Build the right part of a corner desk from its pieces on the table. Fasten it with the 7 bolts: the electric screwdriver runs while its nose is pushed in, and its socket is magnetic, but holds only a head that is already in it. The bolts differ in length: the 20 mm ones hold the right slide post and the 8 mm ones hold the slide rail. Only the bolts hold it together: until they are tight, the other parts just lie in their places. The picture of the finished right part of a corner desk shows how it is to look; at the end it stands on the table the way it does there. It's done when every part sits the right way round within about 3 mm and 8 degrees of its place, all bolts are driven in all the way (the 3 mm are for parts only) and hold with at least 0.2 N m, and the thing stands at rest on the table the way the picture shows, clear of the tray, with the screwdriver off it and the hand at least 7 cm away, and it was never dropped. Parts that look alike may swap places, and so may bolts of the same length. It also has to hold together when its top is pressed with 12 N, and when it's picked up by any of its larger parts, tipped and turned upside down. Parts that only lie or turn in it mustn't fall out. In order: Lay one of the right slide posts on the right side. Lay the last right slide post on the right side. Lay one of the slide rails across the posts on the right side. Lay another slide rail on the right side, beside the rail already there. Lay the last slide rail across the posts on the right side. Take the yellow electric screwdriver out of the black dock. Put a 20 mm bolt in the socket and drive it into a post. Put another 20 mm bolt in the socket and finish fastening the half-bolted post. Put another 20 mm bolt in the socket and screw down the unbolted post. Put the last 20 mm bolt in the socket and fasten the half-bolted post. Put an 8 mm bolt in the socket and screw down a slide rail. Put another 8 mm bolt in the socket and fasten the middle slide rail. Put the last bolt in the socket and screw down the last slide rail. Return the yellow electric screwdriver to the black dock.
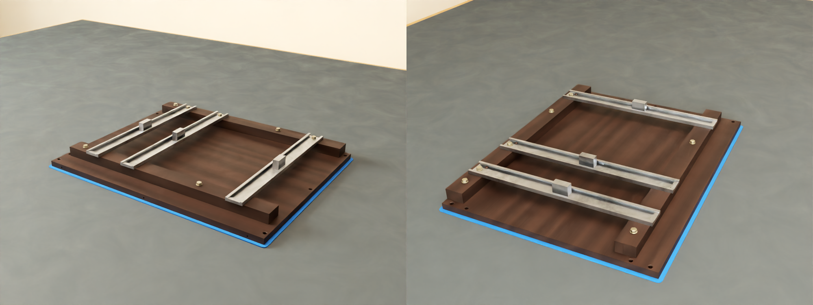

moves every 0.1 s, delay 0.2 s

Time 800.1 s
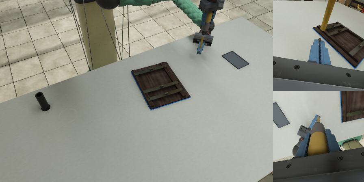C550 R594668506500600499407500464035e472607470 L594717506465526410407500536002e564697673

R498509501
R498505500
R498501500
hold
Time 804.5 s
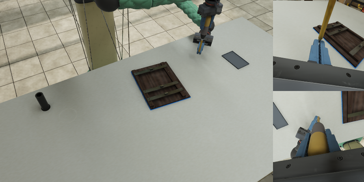C550 R593674506500600499407500464035e472610470 L594717507465526410407500536002e564697673

R499503501 L499496501499500500508
L498496500497500501500
R498502501 L498496499492500503500
R497502501 L498496499486500505500
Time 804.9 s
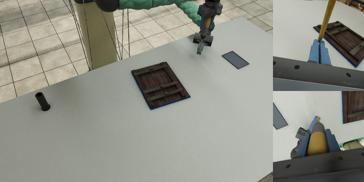C550 R593675506500600499407500464035e472611470 L594717506466527410407500536002e564697673

L498496499483500507500
R498501499 L498496499484499506500
L499496500490499504500
hold
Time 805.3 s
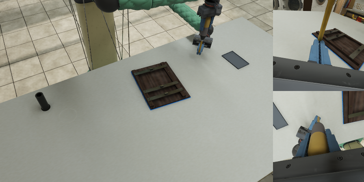C550 R593675507501600499407500464035e472611470 L594717506464506407407500536002e548707666

R498499501
R498498501
R497497501 L498497500499500500508
R497497501 L498497500
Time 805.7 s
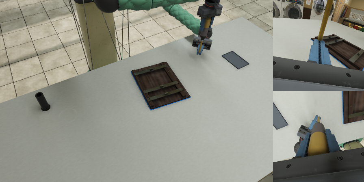C550 R593675506501600500407500464035e472611470 L594717506464500407407500536003e546708665

L498497500500500500500
hold
hold
hold
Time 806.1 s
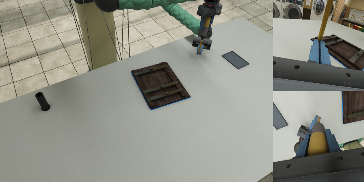C550 R593675506501600499407500464035e472611470 L593717506464500407407500536002e546708665

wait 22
L499498500500500500514
L499498500500500500511
hold
R499497500
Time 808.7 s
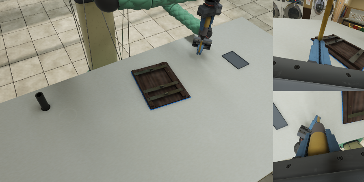C550 R593675506500600499407500464035e472611470 L593717506464500407407500536015e546708665

hold
hold
L499498501
hold
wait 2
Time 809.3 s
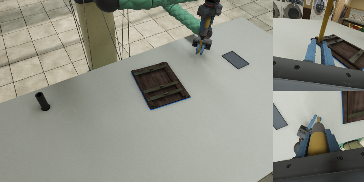C550 R593675506500600499407500464035e472611470 L594717506464500407407500536013e546708665

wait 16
L500499503
L502499507
R495494500 L504497511
R488489499 L506493515
R476487496 L510490519503500498506
